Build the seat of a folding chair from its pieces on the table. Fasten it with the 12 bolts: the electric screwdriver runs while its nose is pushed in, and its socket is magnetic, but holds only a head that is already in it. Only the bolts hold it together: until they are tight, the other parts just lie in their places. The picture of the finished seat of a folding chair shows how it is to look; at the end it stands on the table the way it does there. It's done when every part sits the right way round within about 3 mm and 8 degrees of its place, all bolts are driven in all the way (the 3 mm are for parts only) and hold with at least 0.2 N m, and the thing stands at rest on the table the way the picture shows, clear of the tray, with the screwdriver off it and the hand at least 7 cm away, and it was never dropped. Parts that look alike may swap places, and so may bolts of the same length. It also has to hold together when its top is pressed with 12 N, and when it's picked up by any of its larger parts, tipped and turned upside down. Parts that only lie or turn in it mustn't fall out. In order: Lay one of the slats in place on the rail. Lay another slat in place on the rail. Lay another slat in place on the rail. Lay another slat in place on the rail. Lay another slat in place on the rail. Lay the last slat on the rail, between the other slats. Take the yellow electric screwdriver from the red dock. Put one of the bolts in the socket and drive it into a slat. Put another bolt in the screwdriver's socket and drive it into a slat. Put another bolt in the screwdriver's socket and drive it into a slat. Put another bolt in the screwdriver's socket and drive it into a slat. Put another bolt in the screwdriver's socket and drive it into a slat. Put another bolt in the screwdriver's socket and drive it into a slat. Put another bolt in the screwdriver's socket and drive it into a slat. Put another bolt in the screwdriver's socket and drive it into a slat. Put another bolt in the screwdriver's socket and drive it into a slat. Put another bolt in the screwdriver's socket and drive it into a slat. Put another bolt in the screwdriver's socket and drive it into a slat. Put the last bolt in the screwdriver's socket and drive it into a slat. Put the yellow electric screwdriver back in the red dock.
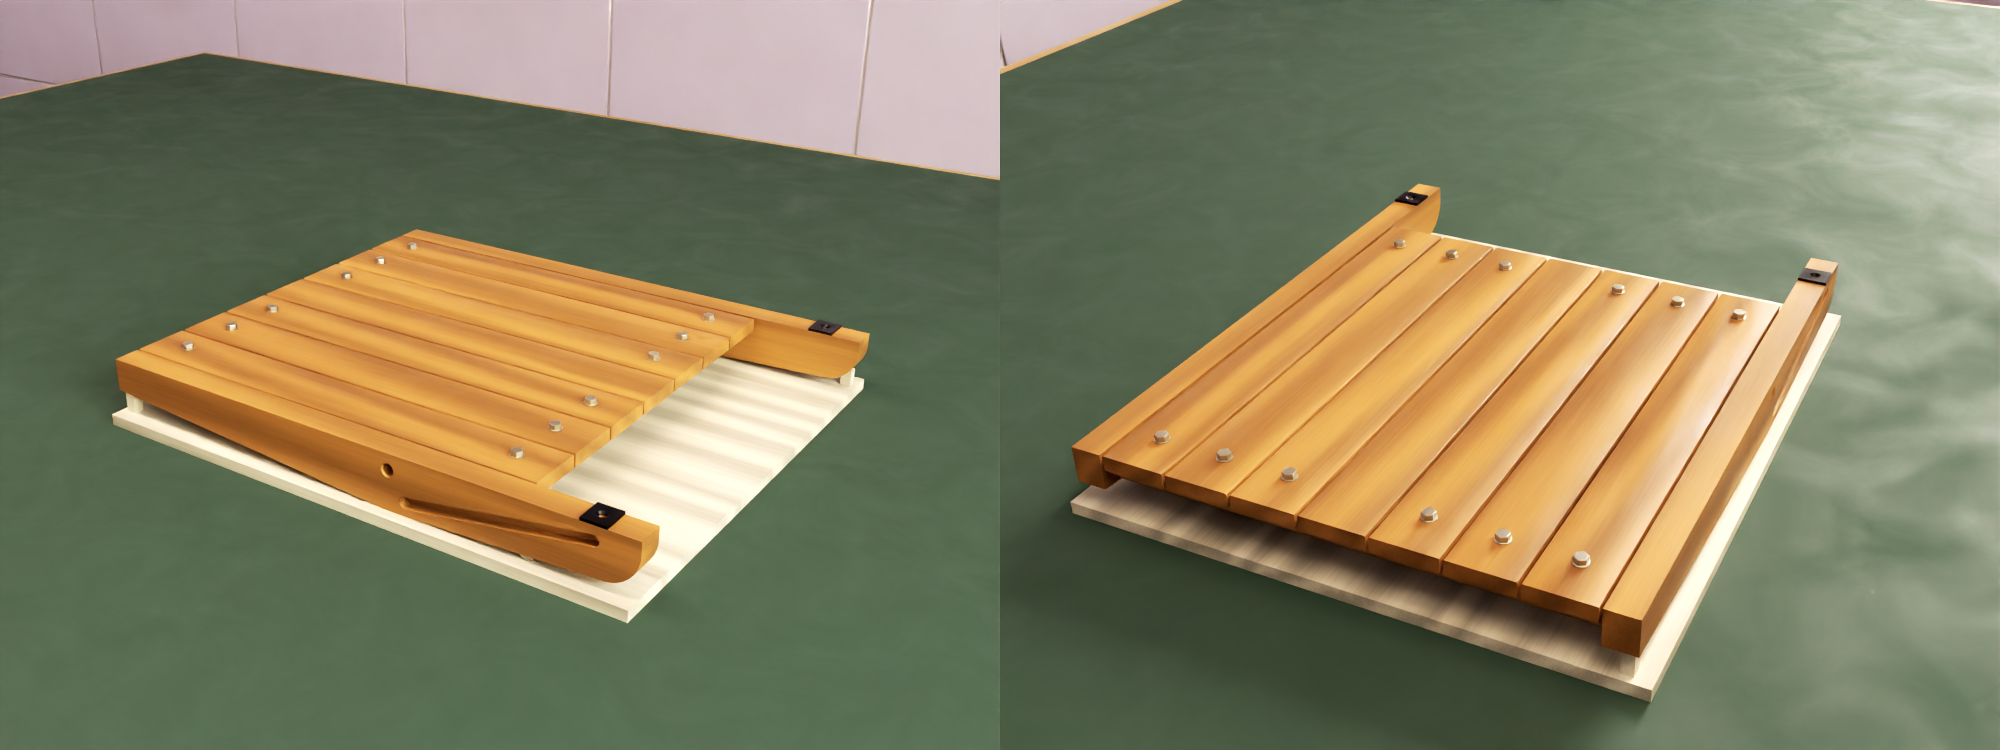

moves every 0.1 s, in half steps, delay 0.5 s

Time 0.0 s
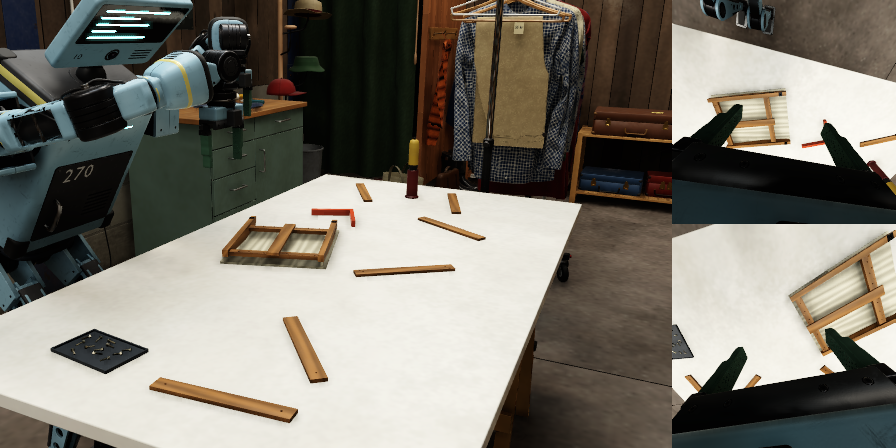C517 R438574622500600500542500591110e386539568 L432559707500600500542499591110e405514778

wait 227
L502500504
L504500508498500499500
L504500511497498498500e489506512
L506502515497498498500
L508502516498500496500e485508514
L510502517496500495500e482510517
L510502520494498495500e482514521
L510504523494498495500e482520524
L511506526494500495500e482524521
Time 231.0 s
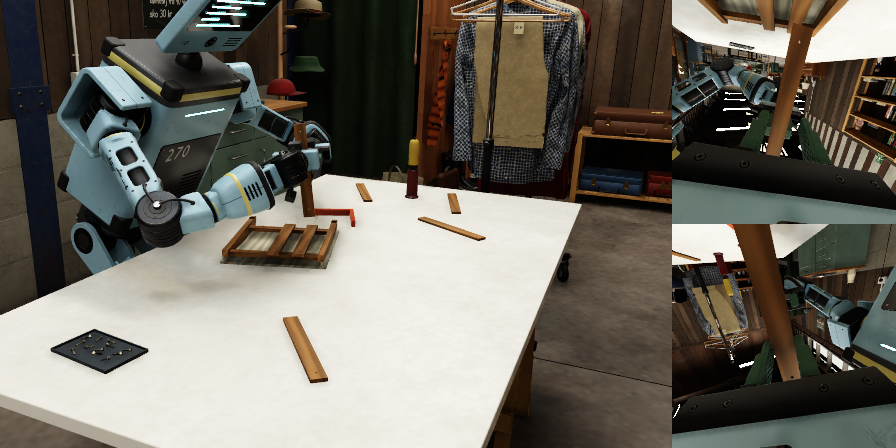C517 R481576671508500600401511508029e409598585 L483590679492507400599488492042e465594807

hold
L501500498
L500500500
hold
hold
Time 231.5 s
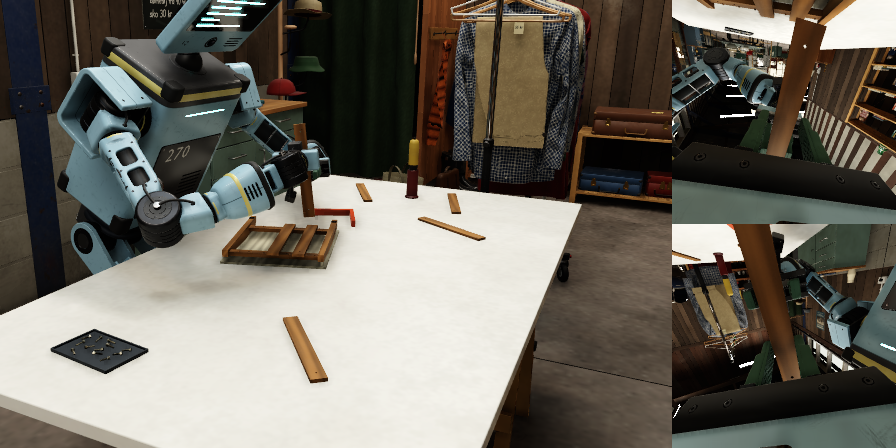C517 R481576671508500600401511508029e409598585 L483592670492500400599488492042e466603798

hold
hold
L500502497
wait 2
L500500500500500500493
hold
L500500500500500500493
L500500500500500500493
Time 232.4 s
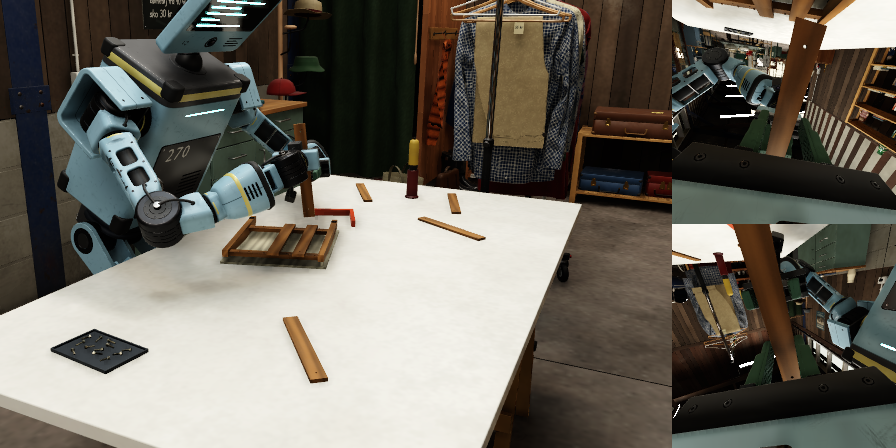C517 R481576671508500600401511508029e409598585 L483593670492500400599489492042e466603798

hold
L500500500500500500493
hold
hold
hold
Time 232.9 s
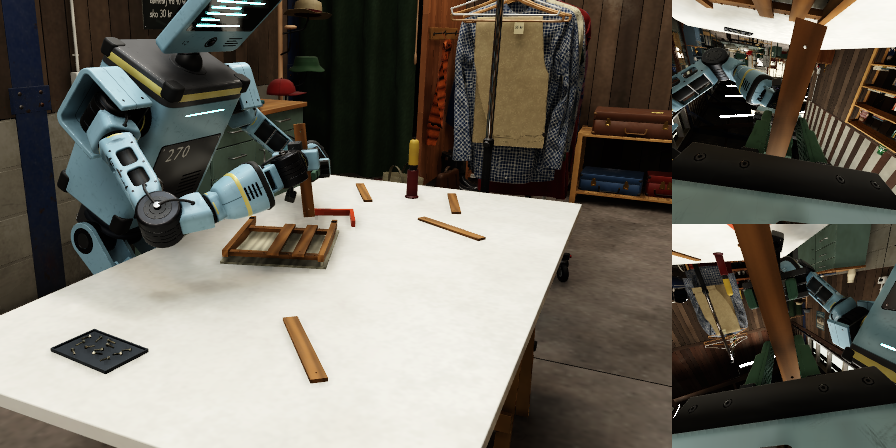C517 R481576671508500600401511508029e409598585 L483593670492500400599488492030e466603798

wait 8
R500500500500500500517
hold
hold
hold
R500500493
R498500473
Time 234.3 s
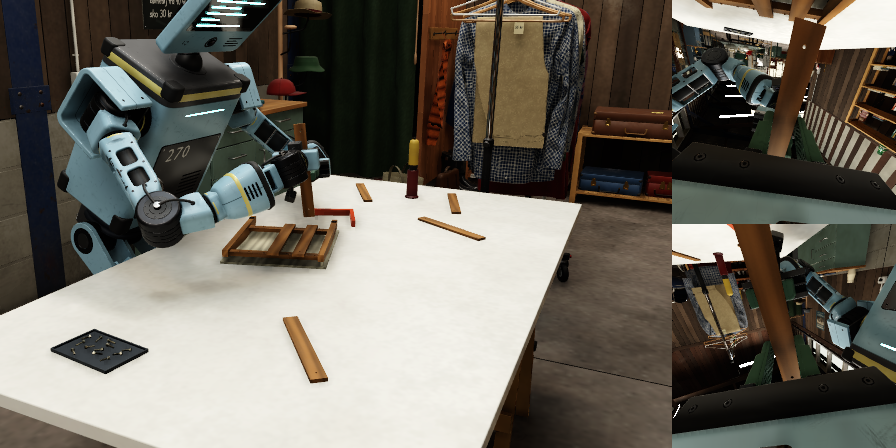C517 R481576671508500600401511508031e409598585 L483593670492500400599488492029e466603798

R495502449
R489506427496500499500
R483510415490500500504 L500502497503500500500
R477508420480500497500 L499506492510500500500
R472506434468498496500 L498510486518502499500
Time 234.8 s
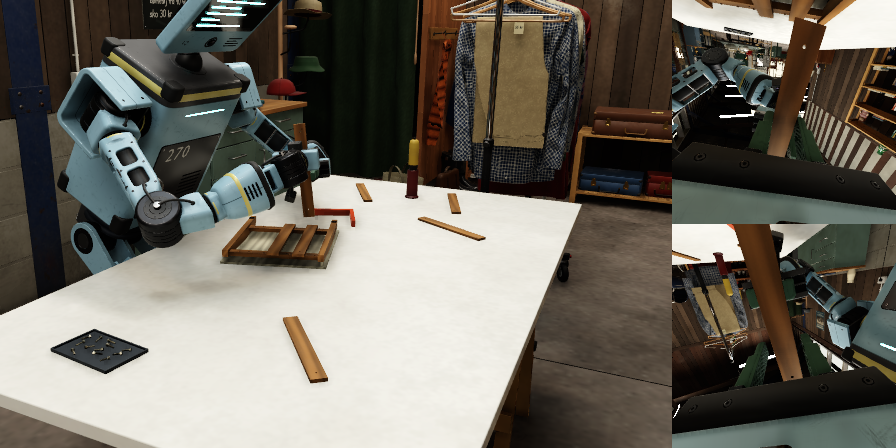C517 R481576670508500600401511508046e408598584 L483593670492500400599488492029e466603798

R472502447464498495500 L496514482526502499500e547458487
R476502452465498497500 L496516479530500500500e534480475
R473500452462498497500 L497518478536498499500
R468500446458496496500 L498520473540498500500
R464500441455496497504 L498522473543498499500
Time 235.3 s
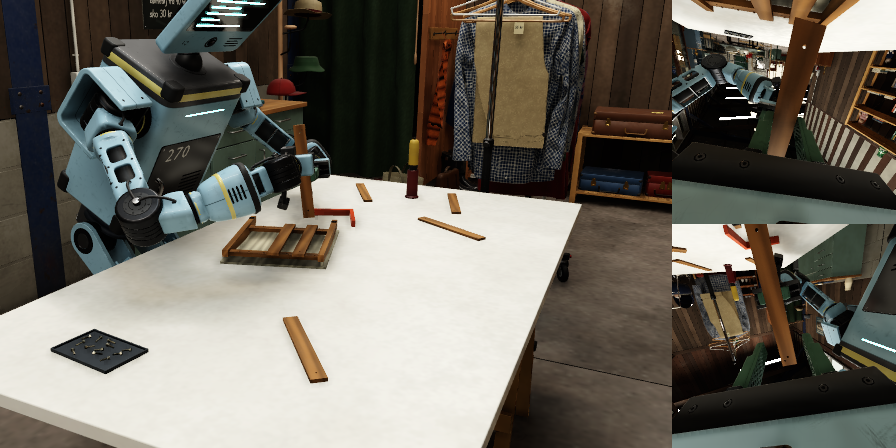C517 R476578651508511599401513507050e400591573 L482594669492505400599489492029e471598798

R468502439452494497500 L496522475544498498500
R469502437452494497500 L494522478544498498500
R468502436452494497500 L486522482544500498500
R466502432452492497500 L478522486545500496500
R466498432454492498500 L473520492545498496500
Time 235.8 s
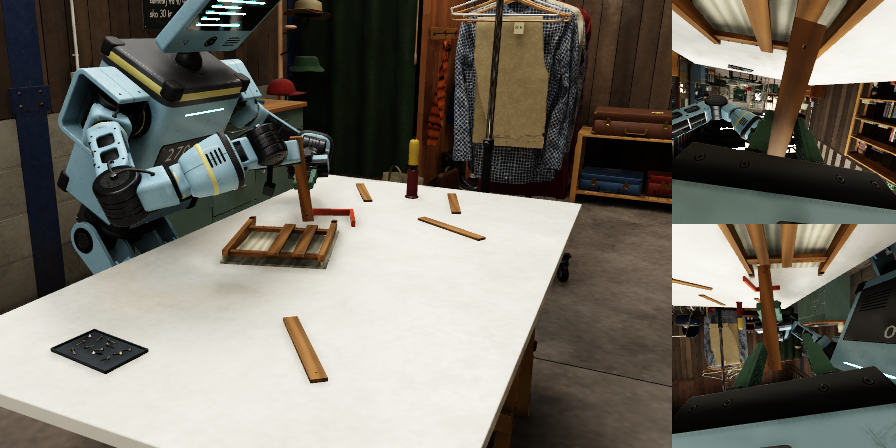C517 R467578634507549587402518498050e394576564 L481599662493540408599492489029e481596786

R467498433453492500500 L468518499544498498500
R465500434453492500500 L462518504544498498500
R465500434454490501500 L456518509544498498500
R465500434453490503500e483464492 L452518514545498496500
R467498438456492502503e479456492 L450518517545498496500
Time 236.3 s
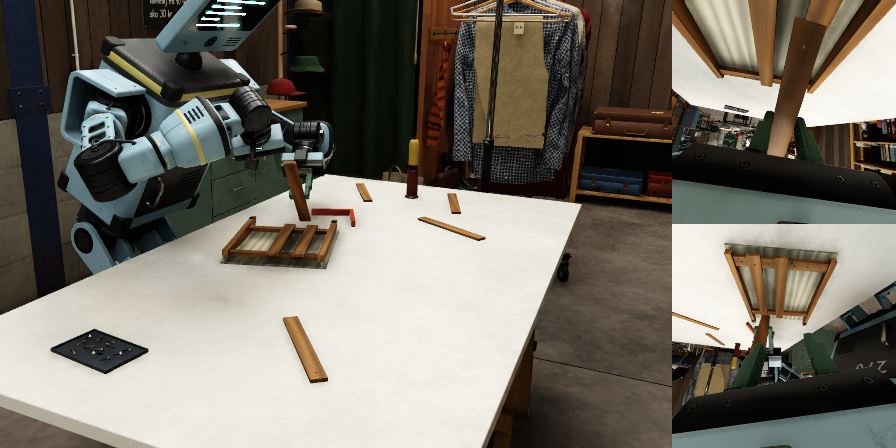C517 R460579618505579561403518485054e390563560 L478604657495570429599494487029e491592766

R469496444460492503500e476456492 L447516518544498498500e502472417
R475496454469494502500 L447516518544498498500e504454421
R484496468479496502500e487476498 L449514515542498497500e503438422
R490502483487498500500 L460520510534498498500e499446437
R496500495494498501500 L478524506520500500500e501460466
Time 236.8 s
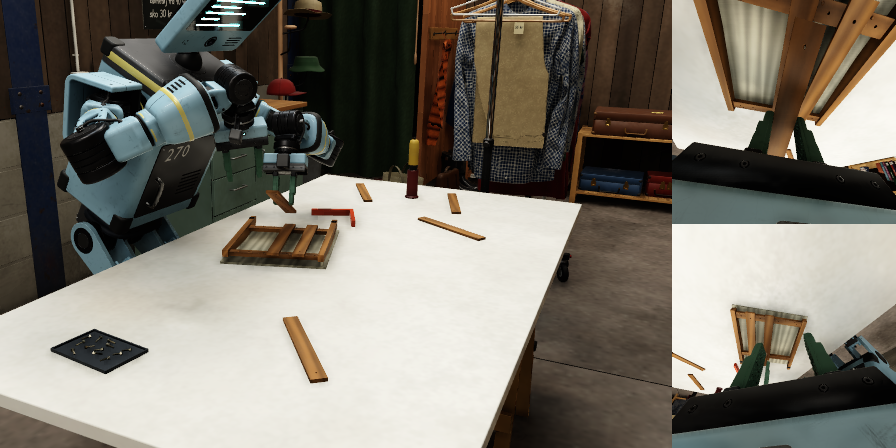C517 R450578600501598522404508471054e385553557 L467609659498593463599497488029e495586744

L491528506509500502500e503480490
R502500501500500500500 L498522503
L499512502500500500500
hold
hold
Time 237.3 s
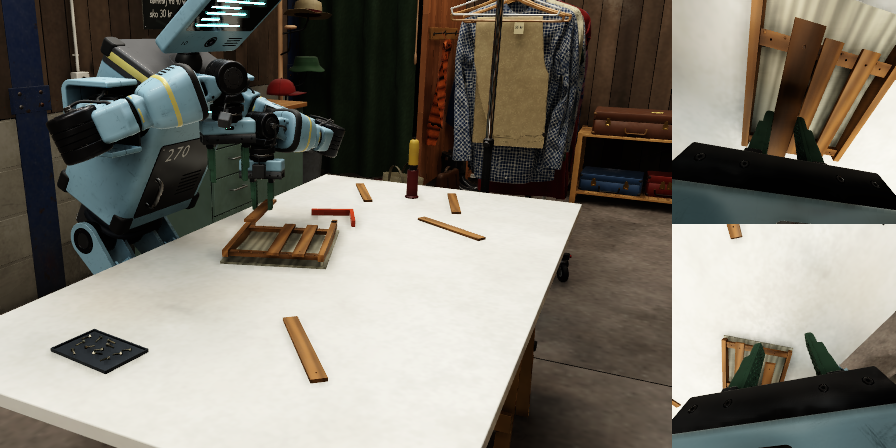C517 R445578591500600500406500467057e381548557 L454614663501600499599499489029e495573727

hold
hold
hold
hold
hold
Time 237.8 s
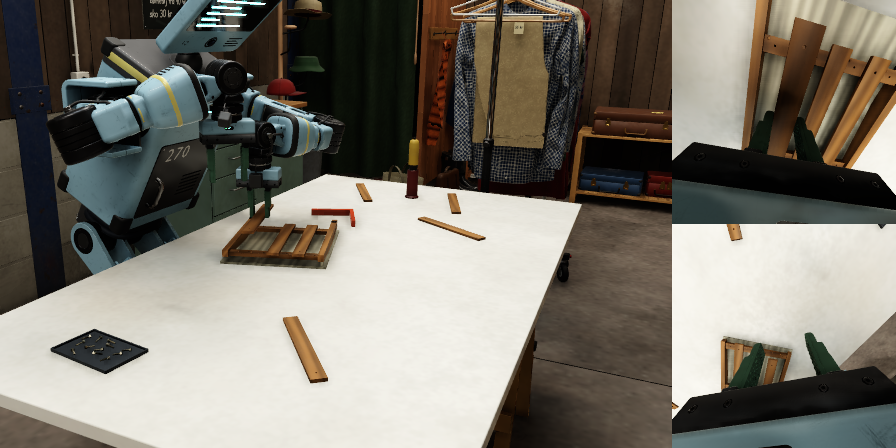C517 R445578591499600500406499466057e381548557 L453618663501600501599499489029e495573727

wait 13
L500512500
L498534499
L498550499
L497552500
L497542500
L500528500
L500516500
L500510500
